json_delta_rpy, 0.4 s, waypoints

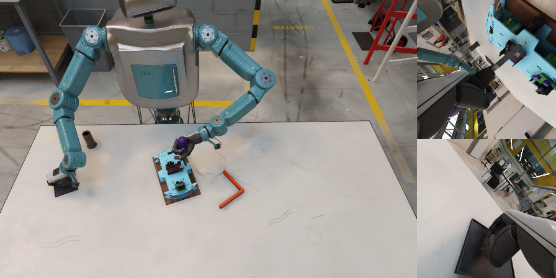R 534 -413 1, -10 -8 -99, 10 -99 8, 0, tips 18 41 105, 19 54 107, 6 45 63. L 526 105 178, 88 -44 -16, 46 88 14, 0, tips 36 -62 103, 20 -35 71, 6 -34 70. Base. Camera 1229 234 1148, -64 0 -77, 1 100 -1

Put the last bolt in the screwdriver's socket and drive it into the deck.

{"right": {"position": {"x": 0.7, "y": -1.0, "z": 40.9}, "thumb": {"thumb_x": 0.6, "thumb_y": 3.3, "thumb_z": -1.8}, "index": {"index_x": 1.1, "index_y": -3.7, "index_z": -1.8}, "middle": {"middle_x": 0.0, "middle_y": 0.1, "middle_z": 0.0}}, "left": {"position": {"x": -0.3, "y": 0.1, "z": 0.3}, "rotation": {"roll": 0.1, "pitch": 0.3, "yaw": 0.0}, "thumb": {"thumb_x": -1.6, "thumb_y": -2.8, "thumb_z": -1.4}, "index": {"index_x": 2.0, "index_y": -12.0, "index_z": -15.0}, "middle": {"middle_x": -1.0, "middle_y": -10.0, "middle_z": -13.0}}}
